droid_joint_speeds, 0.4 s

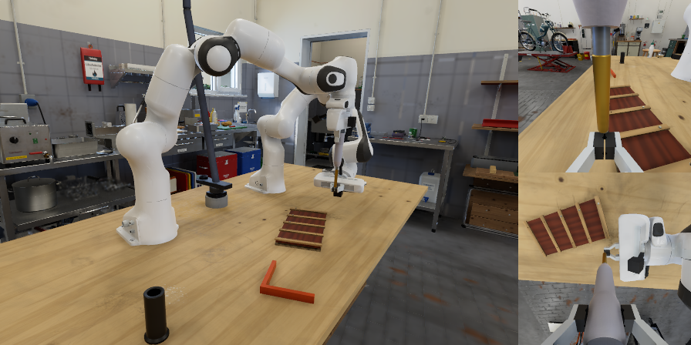R joints 27 25 30 88 -13 70 54, 480 165 331, 1 0 -100, -8 100 0, 34. L joints -64 45 60 145 78 45 15, 476 176 126, 17 -98 -14, -99 -17 0, 2. Camera 904 -931 464, -57 79 -23, 81 59 2

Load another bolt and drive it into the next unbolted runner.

[-0.19, 0.04, 0.23, 0.02, -0.11, 0.00, -1.50, 0.69, -0.03, 0.03, 0.02, 0.00, -0.02, -0.03, 0.01, 0.99]
